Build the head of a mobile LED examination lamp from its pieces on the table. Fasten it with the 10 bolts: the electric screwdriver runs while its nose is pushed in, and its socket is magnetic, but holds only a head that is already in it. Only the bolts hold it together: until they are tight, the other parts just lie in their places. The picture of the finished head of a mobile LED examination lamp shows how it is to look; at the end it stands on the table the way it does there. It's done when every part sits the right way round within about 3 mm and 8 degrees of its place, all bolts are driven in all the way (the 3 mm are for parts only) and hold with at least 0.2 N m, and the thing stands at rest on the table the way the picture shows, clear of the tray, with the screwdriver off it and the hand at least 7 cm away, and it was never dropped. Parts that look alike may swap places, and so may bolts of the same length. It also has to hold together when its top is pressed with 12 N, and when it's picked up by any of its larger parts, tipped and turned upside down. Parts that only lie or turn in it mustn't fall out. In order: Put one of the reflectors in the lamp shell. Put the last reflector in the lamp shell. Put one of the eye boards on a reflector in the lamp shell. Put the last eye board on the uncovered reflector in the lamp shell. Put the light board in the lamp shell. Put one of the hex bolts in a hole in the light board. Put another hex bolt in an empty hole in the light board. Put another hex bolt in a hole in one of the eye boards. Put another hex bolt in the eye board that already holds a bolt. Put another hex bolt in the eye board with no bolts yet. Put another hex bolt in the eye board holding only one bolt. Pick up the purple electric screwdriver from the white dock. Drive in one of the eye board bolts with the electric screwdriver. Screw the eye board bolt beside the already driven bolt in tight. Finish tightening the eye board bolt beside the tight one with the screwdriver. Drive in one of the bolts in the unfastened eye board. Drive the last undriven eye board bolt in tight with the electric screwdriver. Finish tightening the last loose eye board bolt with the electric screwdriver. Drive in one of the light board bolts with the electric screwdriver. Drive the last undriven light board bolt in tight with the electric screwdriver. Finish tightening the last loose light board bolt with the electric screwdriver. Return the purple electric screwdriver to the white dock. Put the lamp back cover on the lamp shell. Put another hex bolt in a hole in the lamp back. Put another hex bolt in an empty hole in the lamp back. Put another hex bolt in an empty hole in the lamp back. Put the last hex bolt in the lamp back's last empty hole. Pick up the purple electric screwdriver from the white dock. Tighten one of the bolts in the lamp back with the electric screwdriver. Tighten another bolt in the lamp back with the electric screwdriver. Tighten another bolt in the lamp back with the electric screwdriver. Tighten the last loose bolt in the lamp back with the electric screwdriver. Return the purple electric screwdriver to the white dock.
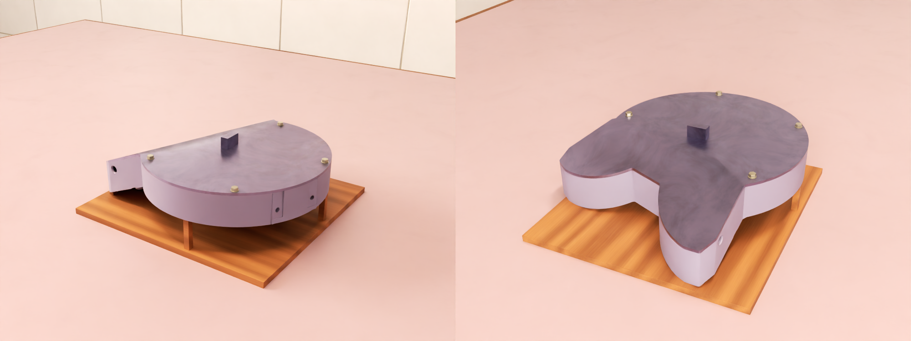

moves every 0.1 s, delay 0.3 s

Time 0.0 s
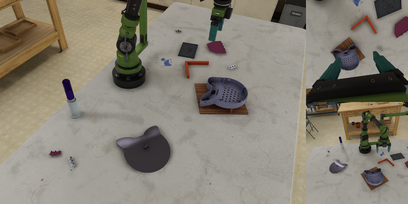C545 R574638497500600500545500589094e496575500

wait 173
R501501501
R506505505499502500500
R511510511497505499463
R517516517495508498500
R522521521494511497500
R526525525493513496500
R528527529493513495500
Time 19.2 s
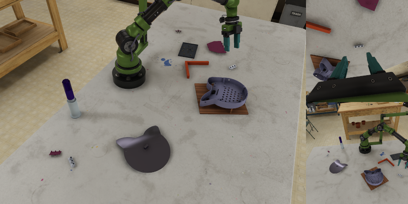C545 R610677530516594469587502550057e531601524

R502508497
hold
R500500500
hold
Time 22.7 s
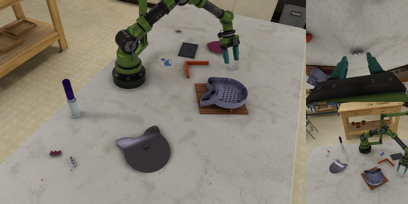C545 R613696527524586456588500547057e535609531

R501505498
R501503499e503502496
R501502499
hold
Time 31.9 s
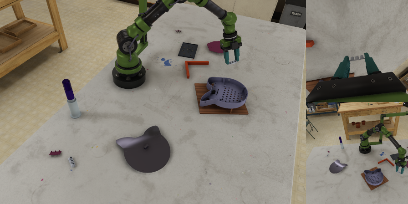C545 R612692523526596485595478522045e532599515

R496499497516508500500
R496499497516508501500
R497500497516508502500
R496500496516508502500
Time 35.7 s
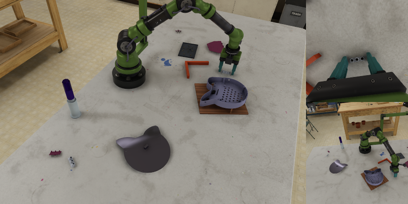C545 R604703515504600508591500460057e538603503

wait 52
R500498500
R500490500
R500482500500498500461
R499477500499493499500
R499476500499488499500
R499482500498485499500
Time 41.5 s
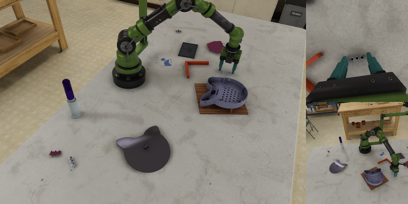C545 R604700515504600508592500460057e537602503

R499489500498483498500
R499494501498482498500
R500495501498482498500
R500495501498482498500
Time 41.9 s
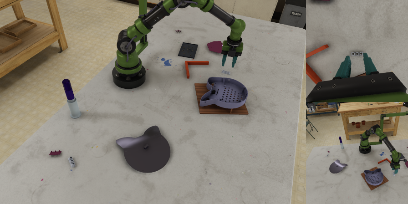C545 R604692515504600507597497475039e533598502

R500495501498482498500
R499495500497482498500
R499495500497482498500
R499495500497482498500
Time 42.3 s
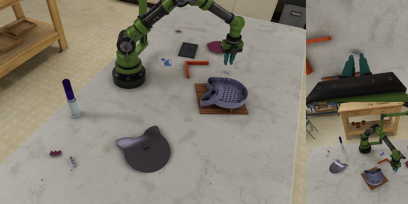C545 R604689515506600505600493506018e532596501

R499495500498482499500
R499495501498482499500
R499495501497483499500
R499495500497483499500
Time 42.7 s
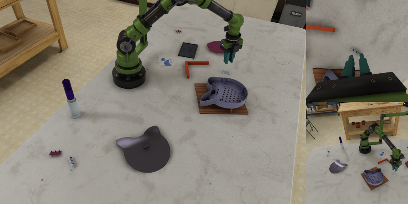C545 R603687515508600502594491533018e530595501

R499495500497482499500
R500495500497482498500e497498494
R500495501497482499500
R499494501497482499500
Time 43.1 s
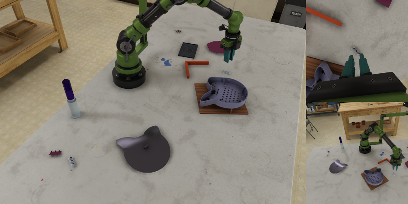C545 R603684515509600501581492558018e529594500

R499494500497482499500
R500495500497482499500
R500496501496483499500
R500498500496483500500
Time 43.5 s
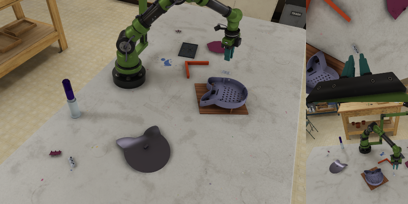C545 R603682516511599499565493576018e528593498

R501502500497483500500
R501512500498487500500
R502521499498492500500
R502522499499496500500
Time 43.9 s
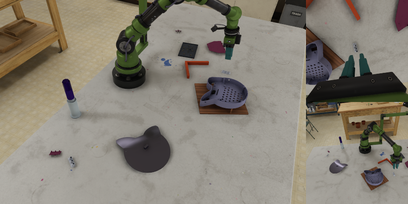C545 R603681516513599497539498592018e527592498

R502517500
R502509500
hold
hold
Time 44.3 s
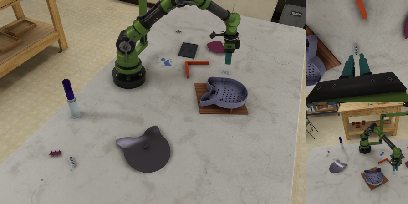C545 R604689515513599496528500596018e530595497

hold
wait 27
R500500500499500499500
R501502501495499496500
R502504501491498493500
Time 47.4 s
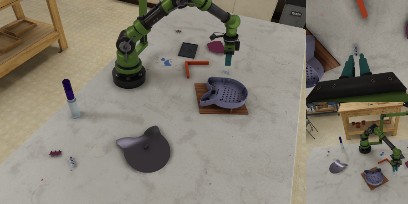C545 R604690515513599496528500596018e531596497

R502505502489498491500
R502505502488498490500
R502504502487498490500
R502504502486498491500
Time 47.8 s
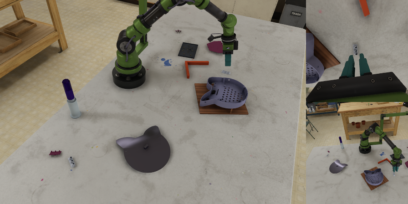C545 R605691516521597487527507596018e530595501

R503505501486498491500
R503507500487498491500
R502510498490498493500
R502514496494499496500
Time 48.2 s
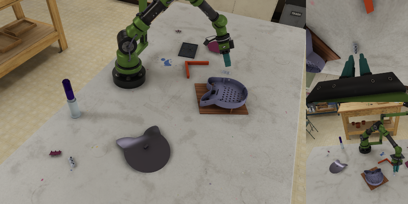C545 R606693517535589469526523594018e528594512

R502513495497500498500
R501509496
R500505498
R501503499
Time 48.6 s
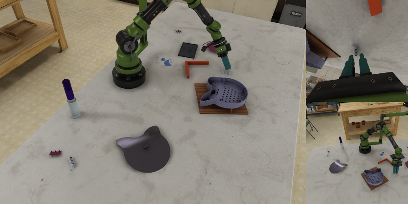C545 R607697516542581459526532591018e529597521

R501503499
R500503498
hold
hold
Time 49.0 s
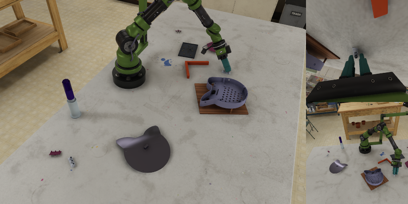C545 R607700514543580459527533591018e530599522

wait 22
R500500499
hold
R500500500
R500500500500500500490
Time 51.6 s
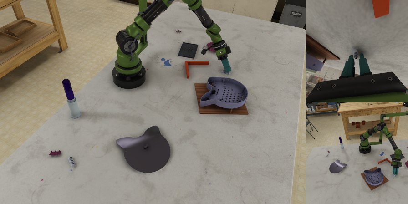C545 R607701514543580459526532591018e530599522

hold
hold
hold
hold
hold
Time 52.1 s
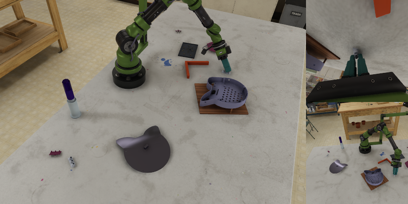C545 R607701514543580459527532591010e530599522

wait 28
R500494500
R500485500
R499476498501501500500
R498469495501503499500
R496463490501506498500
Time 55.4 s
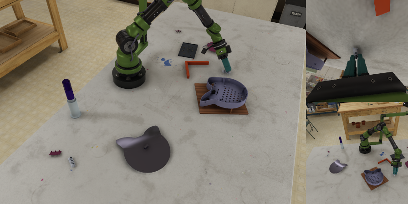C545 R607699514543580459526532591010e530598522

R492459486502510498500
R488462481503514498500
R486469478504516497500
R485477476504517496500
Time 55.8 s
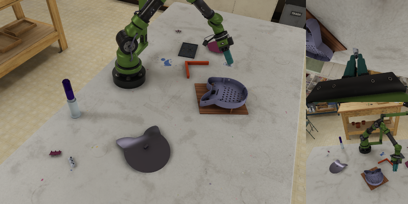C545 R606684511542580457533530589010e524591518

R484485476503517496500
R485491476503516497500
R486496476503517497500
R486499476503517496500
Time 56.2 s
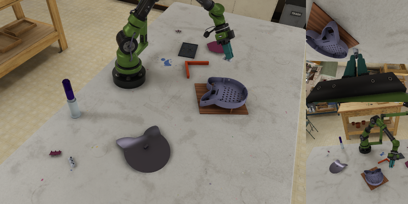C545 R599672501535581453555523580010e515584513

R485499477503516495500
R484499477502516496500
R485500477502517496500
R485501476502517496500
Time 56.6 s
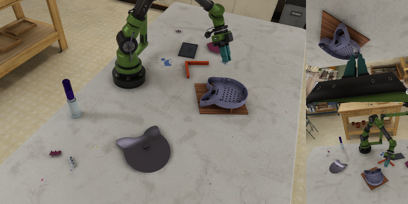C545 R592670491528581449575515565010e512582511

R485501477502517496500
R485500477502517495500
R485499476502516495500
R485499475501516495500
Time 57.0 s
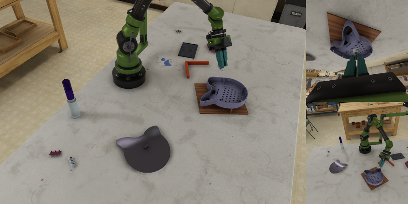C545 R585670481519582446590508544010e510580509

R485500476501517496500
R485500477501517496500
R485501478501516495500
R485502477501516495500
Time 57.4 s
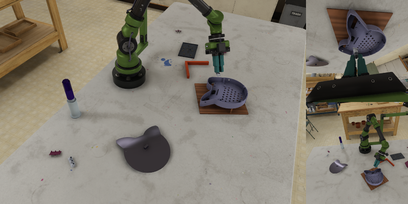C545 R579670470512582444598500520010e508579507

R485504477500517495500
R486511478500516496500
R487519480500514496500
R491524485500510497500
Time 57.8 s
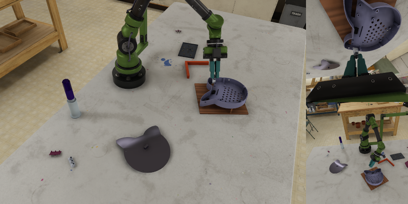C545 R572671460503582443600492495010e507579505

R496525492500505498500
R499522497e513507497
R500518499
R500512500500500500500
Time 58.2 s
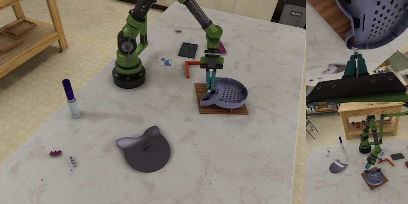C545 R567678453497582443597488477010e512581503

hold
hold
hold
hold
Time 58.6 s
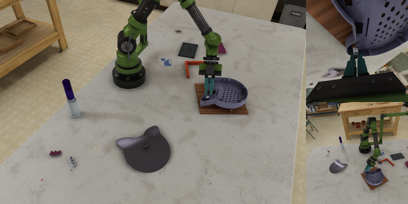C545 R567686452497582443596487475010e517584503

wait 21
R500502500
R500507500
R500511500501501501500
R500512499
R500511498501500500500
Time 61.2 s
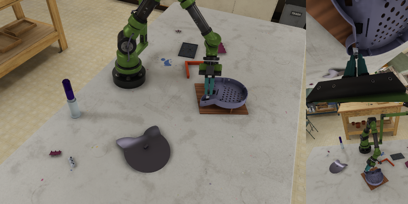C545 R567686452497582443596487476010e517584503

R499511498
R499509498
R500506498
R501503499
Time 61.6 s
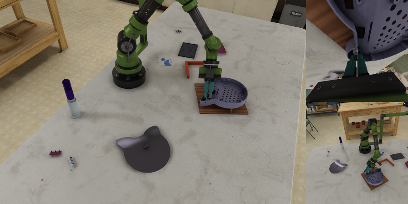C545 R567691452496583444596488475010e520586502

R501502500
R501502500
hold
hold
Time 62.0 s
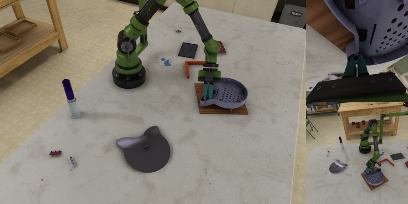C545 R567694451496583444596488475010e522588502

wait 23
R500500499
hold
R499500498
R499500498
hold
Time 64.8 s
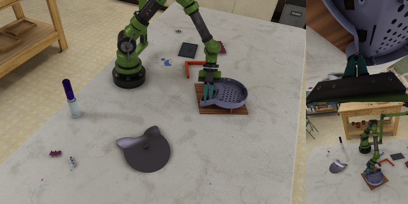C545 R567694451496583444596488475010e522588502

R499501499
hold
R498501499
R498501500499501501500
R498501500499501502500
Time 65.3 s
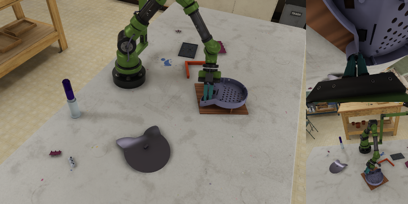C545 R567694451496583444596488475010e522588502

R499502500500500502500
R499502500501500503500
R500501501501501504500
R500501501501501503500
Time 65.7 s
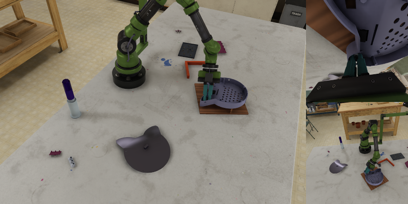C545 R567695451495583444596489475010e523588502

R501501500501500502500
hold
R500501500500500501500
hold
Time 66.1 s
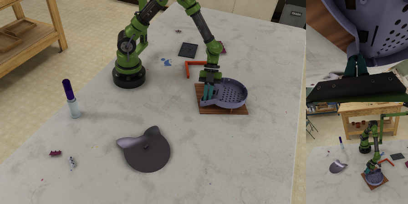C545 R567695451491583445596493474010e524589502

hold
hold
hold
hold
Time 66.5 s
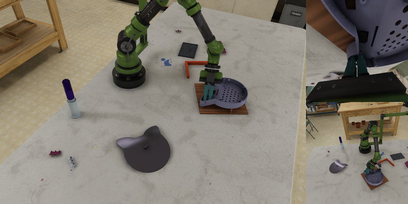C545 R567695451490583445596495474010e524589501

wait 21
R500500500500500500503
hold
hold
hold
hold
hold
hold
hold
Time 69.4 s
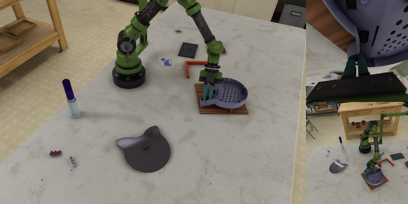C545 R567695451490583445596495474013e524589501

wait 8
R501499500
R501495501
R501490502501500500500
R500487503504500500500
R501487503508500499500
R501489502512500498500
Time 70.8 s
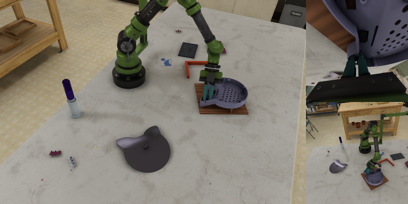C545 R567694451490583445596495474013e524589501

R501491500514500498500
R501492500515499498500
R501492500515499498511
R500492500514500498500
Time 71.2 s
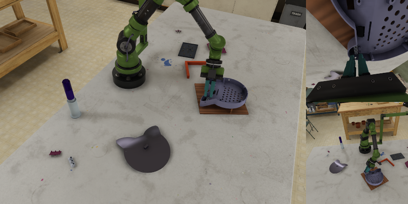C545 R567689452491589455596496473013e518585497

R500494500511500499500
hold
R500499500502500500500
hold
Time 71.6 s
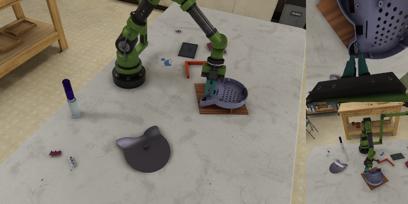C545 R567685452494597476596499473019e513583490

hold
hold
hold
hold
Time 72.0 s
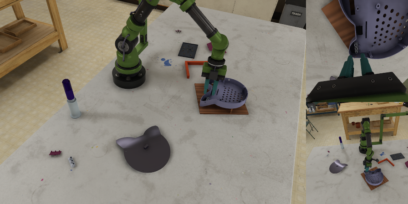C545 R568684452495598481596500474024e513583489

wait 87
R497500498500501500500
R488500493500505500500
R478499488500510499495
R470498484500515499500
R467498481501517499500
R467498480501518500505
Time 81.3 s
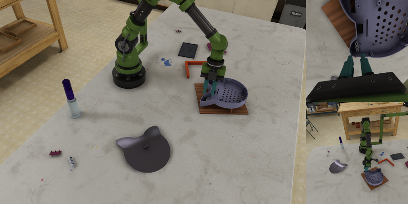C545 R565684451494598481596500471024e512582488

R467498480501518500500
R466498480500518499500
R466498480500519499500
R466497480500518500500
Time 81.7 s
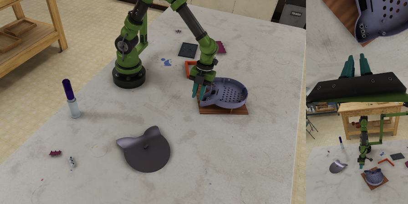C545 R553683444492598483587499451020e506579487

R466496480501518500500
R465496480501518499500
R464497480500518499500
R465498479500518500500
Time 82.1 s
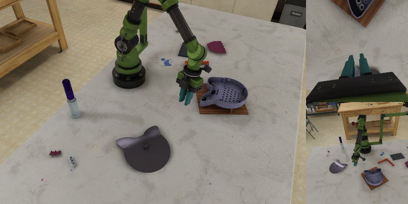C545 R536682434488598487568498426019e500578486

R466498479500519500500
R465498478500519500500
R464497478500518500500
R465497479500518500500
